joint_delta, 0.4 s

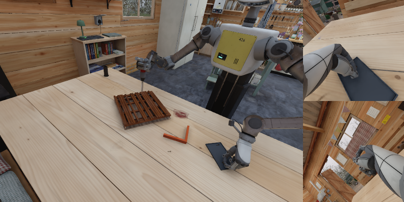R joints 28 33 -14 102 120 -22 17, 691 -104 347, 1 98 21, 96 -7 28, 0, tips 25 84 119, 25 83 97, 6 39 68, -12 34 64. L joints 22 70 -62 116 13 -63 128, 552 391 7, 18 -27 -95, -66 -74 9, 0, tips 19 -45 123, 20 -56 124, 7 -47 74, -11 -44 66. Torso joints 729. Base. Camera 1104 475 605, -50 -65 -57, -83 55 9

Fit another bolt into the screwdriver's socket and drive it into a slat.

R501502499500499500500501t503512490i500494498m500502497r500503497 L499499500498499502500500t500501500i500499500m500500500r500500500 B500500500
